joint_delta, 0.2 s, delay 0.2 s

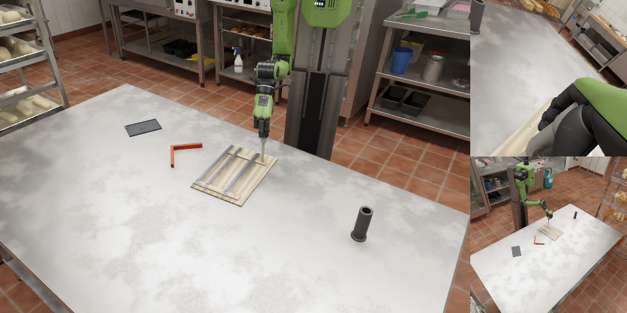R joints -2 -4 113 -73 -8, 470 -129 156, 2 -1 -100, 99 10 2, 23, tips 16 20 124, 24 57 125, 6 58 125, -11 43 56. Torso joints 829. Base. Camera 1537 94 845, -77 -24 -59, -30 95 0

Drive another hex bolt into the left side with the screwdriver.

R497500487512500485t499508499i500499500m500497499r500500500
